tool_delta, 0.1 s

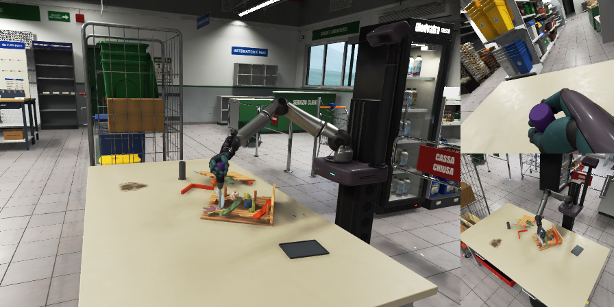R -19 379 1298, 32 50 -81, -92 -3 -38, 0, tips 16 41 122, 23 56 124, 6 55 124, -10 43 56, -22 41 51. Base. Camera 573, 1 22 98, 100 -3 0

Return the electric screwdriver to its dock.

R500501500500501500500t497509497i499496499m500496498r500499500l501499500
